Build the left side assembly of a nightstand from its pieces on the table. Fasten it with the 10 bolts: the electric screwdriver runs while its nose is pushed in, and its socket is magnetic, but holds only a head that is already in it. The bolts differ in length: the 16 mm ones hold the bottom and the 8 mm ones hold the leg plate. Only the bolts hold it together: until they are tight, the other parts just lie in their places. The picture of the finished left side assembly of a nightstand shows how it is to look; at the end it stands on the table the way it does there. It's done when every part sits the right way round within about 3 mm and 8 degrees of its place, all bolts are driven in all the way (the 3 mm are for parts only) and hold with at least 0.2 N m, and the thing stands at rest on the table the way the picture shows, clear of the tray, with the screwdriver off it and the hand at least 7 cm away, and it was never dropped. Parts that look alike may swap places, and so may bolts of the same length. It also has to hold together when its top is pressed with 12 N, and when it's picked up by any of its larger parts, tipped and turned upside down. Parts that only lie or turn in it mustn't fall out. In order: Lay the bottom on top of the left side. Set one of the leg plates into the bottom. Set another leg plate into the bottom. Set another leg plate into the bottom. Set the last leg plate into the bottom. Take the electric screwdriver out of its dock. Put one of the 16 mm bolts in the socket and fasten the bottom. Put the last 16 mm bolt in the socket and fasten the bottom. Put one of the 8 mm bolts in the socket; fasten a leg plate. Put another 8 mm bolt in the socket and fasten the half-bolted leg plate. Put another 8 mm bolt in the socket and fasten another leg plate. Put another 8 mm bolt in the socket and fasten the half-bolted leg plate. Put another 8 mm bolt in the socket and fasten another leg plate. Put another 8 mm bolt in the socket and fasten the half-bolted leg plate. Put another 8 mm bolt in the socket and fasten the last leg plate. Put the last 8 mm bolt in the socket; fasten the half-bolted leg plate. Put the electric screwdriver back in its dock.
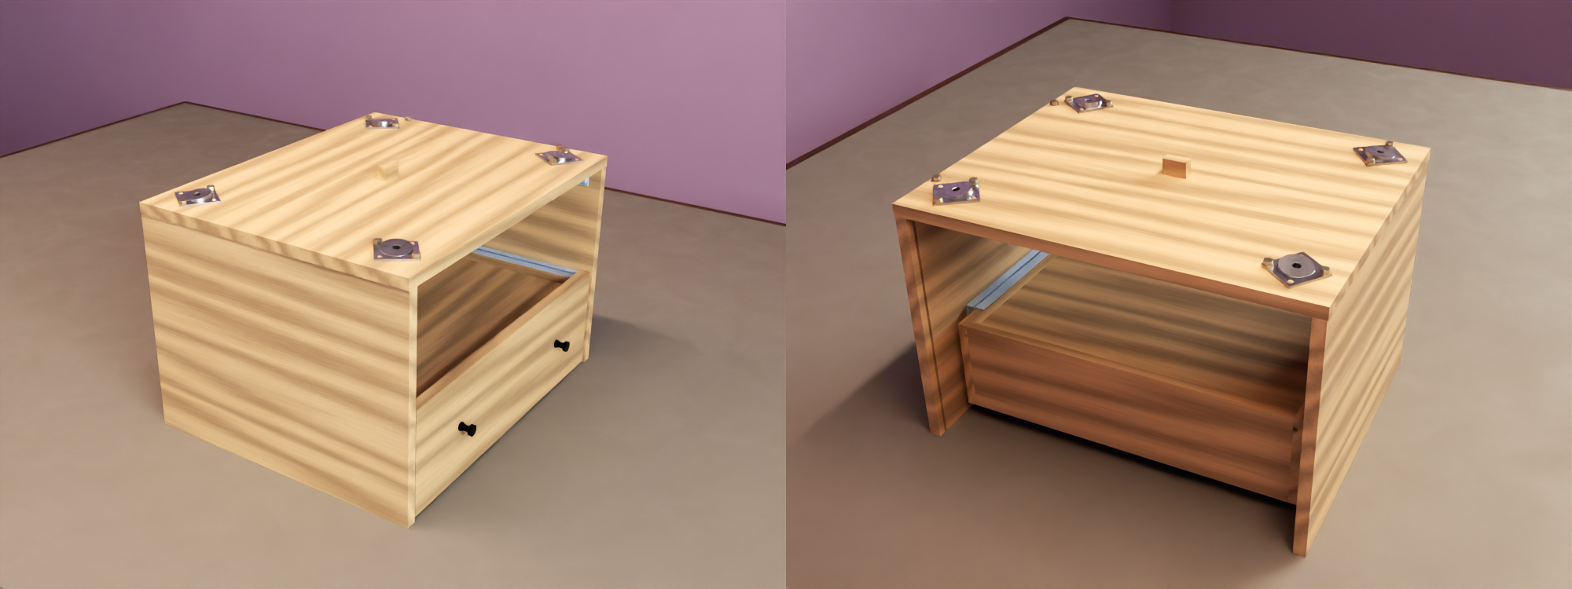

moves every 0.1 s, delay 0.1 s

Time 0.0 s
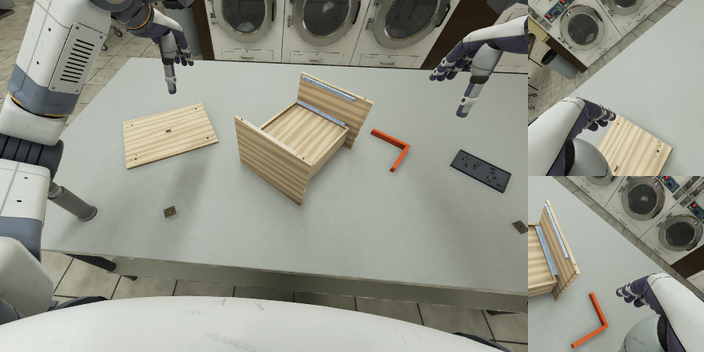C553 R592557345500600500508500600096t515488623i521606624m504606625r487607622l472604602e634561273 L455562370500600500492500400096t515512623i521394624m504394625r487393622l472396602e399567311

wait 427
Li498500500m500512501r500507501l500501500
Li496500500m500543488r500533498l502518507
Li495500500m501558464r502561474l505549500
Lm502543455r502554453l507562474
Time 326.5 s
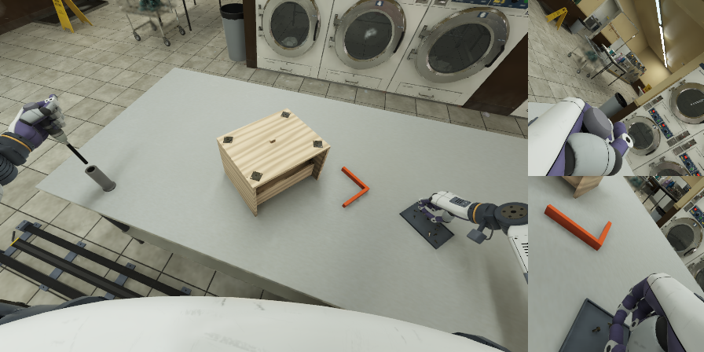C553 R638663332495599513450486585000t518541605i519554607m507545564r490542557l478542552e624604234 L371587375576501565565498424000t535435602i520462567m506463567r491468563l478469561e376594247

R460475500514486504500 L547479491497517499500l501492484
R461475499513486504500 L547479491497517498500e492484501
R461475500513485504500 L547479491497517498500e492484504
R462476501513485503500 L546479491498517499500m499491490e493485507
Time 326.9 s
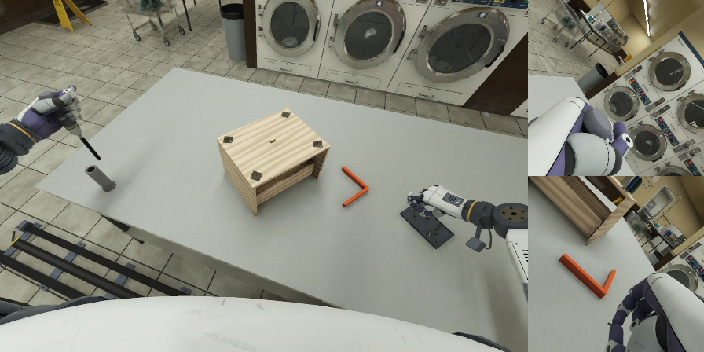C553 R621652333486594530435469569000t518541605i519554607m507545564r490542557l478542552e621606228 L391578371589500546546493411000t535435602i520462567m506463567r491468563l479469561e372587246

R462476501513486504500 L547479492498517499500l500492484
R461474501514486504500 L547478492498517498500
R462475501513486504500 L547478491498516498500e500496516
R462475502513486503500 L548479491498516499500m500491490r499488491
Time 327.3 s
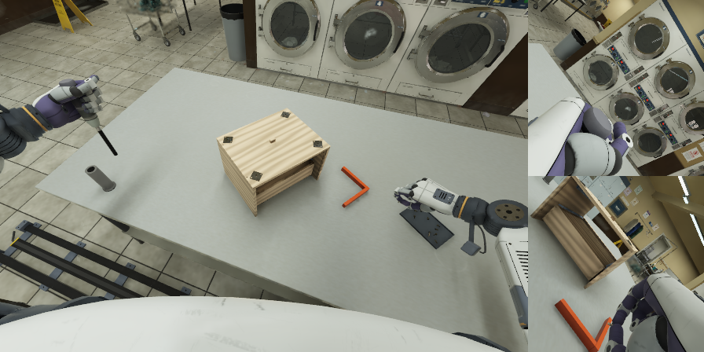C553 R605641334474586543425454547000t518541605i519554607m507545564r490542557l478542552e617610226 L411570366597498524523490403000t535435602i520462567m505463567r491468563l478469561e370582250

R463475501513486503500 L548479491498517499500
R462475501513485504500 L547479492498517499500
R462475502514485504500e492507511 L548479492497517499500
R463476502514486504500 L549479491497516499500t498493495m501491490
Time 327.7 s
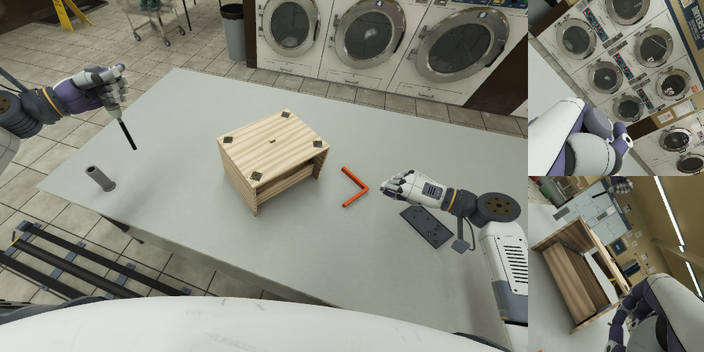C553 R588630335461576552420444521000t518541605i519554607m507545564r490542557l478542552e613614229 L431561362600496500499486401000t535435602i520462567m505463567r491468563l478469561e370581259

R463475501513486503500 L549479491498516498500
R462475501513485503500 L548479491498516498500
R463476502513485503500 L547479492498516499500e516503536
R462476503513486504500 L549478492498517499500
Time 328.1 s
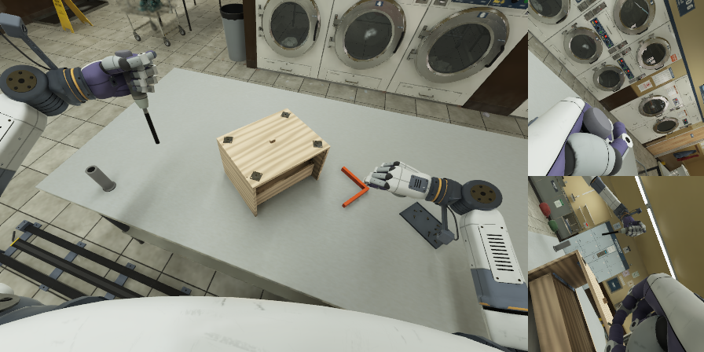C553 R572620335447563556421440493000t518541605i519554607m507545564r490542557l478542552e609617235 L451552357597492477476483404000t535434602i520462567m506463567r491468563l479469561e374582271

R462476503513486504500 L549479492498516498500
R461475502514485504500 L551479492498516498500
R462475502513486503500 L550479492498516499500e529499541
R462476502513486503500 L550478492498516499500
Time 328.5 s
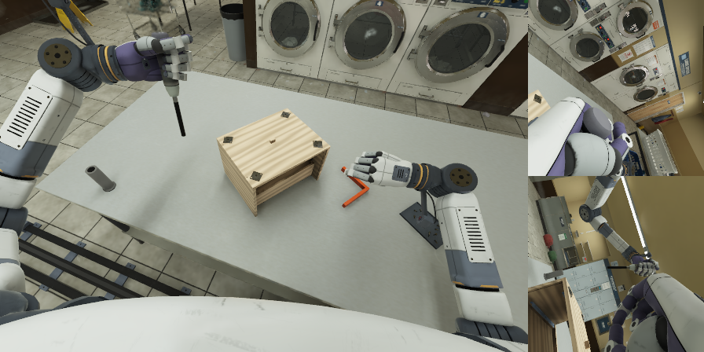C553 R555609336432549554428440465000t518541605i519554607m507545564r490542557l478542552e604620245 L472544353588488455453482414000t535434602i520462567m506463567r491468563l479469561e384584288

R462475502513486503500 L550479491498516498500
R462475502513486504500 L549480491498516498500
R461474502513485504500 L550479490498516499500t499494496e541491535
R462475503513485503500 L550479491498516499500
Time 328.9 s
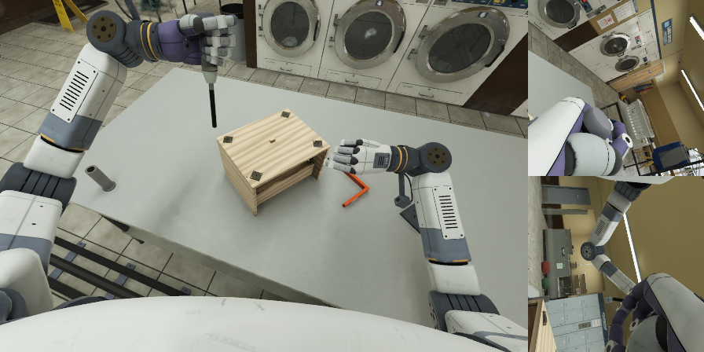C553 R538598337420537547440446441000t518541605i519554607m507545564r490542557l478542552e597621257 L492535349575484435433481428000t535434602i520462567m506463567r491468563l479469561e400583304

R461475503514486503500 L551479490498516498500m500491490
R462476503513487503500 L550481490498516498500
R464477503512487503500 L548482490499515499500e548484524
R470480502510488503500 L543485490499514499500
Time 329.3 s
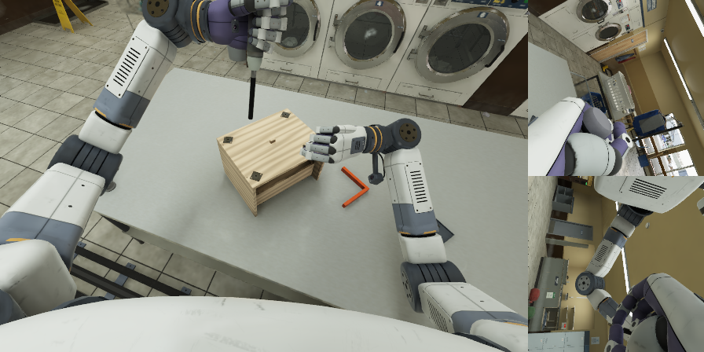C553 R524589338411526537455455423000t518541605i519554607m507545564r490542557l478542552e587619272 L510527345559480422420481444000t535435602i520462567m506463567r491468563l479469561e419579317

R479486502508492502500 L533494490499511499500r499489490
R487491501505496501500 L522504490499507499500
R494495500502498500500 L510512490499504500500
L501516492
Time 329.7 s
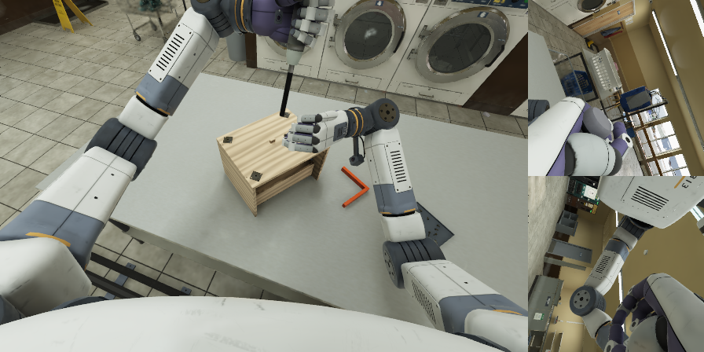C553 R512581338405519527468465412000t518541605i519554607m507545564r490542557l478542552e581615281 L525523341543478413410482460000t535435602i520462567m506463567r491468563l479469561e434575322

L498516494501500500500
L498512496m499492490
Lr499489491
hold
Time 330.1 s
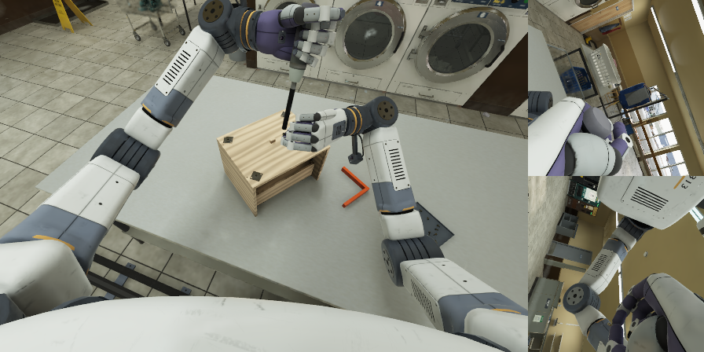C553 R512580338405518526469466411000t518541605i519554607m507545564r490542557l478542552e581615282 L526530338541477412409482462000t535435602i520462567m505463567r491468563l479469561e434580320

hold
L500500500
Lm500491490
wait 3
Lm501491490
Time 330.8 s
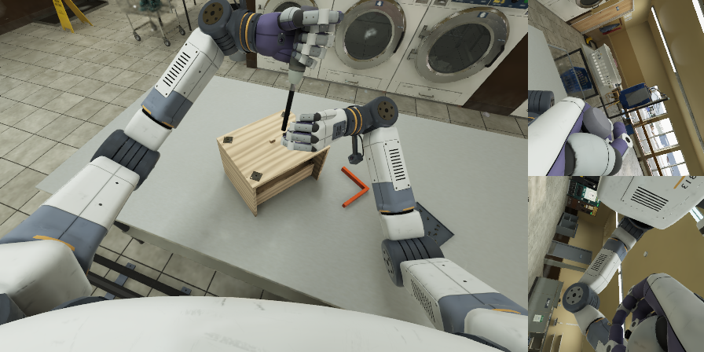C553 R512580338405518526469466411000t518541605i519554607m507545564r490542557l478542552e580615281 L526530338541477412409482462000t535434601i520462567m506463567r491468563l479469561e434580320

hold
Lt499495496
hold
hold
Lt499495497l500492485
hold
hold
hold
hold
hold
Lm500491490
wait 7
Lt499495497i502492490
Lm499491490
hold
Rt499503498
hold
Li501492490
hold
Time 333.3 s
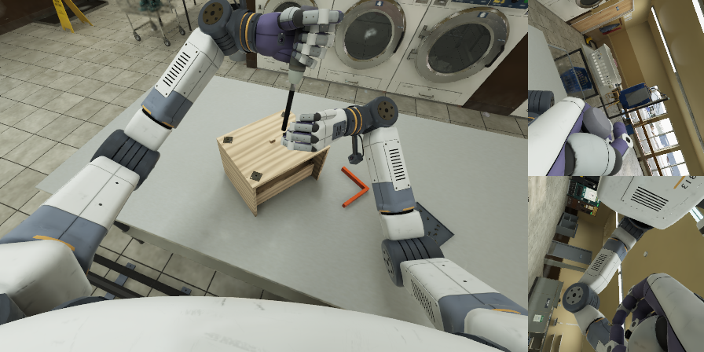C553 R512580338405518526469466411000t517541605i519554607m507545564r490542557l478542552e580615281 L526530338541477412409482462000t535435602i521462567m505463567r491468563l479469561e434580320

Lm500491490
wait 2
L502500500502496502500m501491490
Rt501503499 L505501501502491504500e486496499
L508502502503486506500
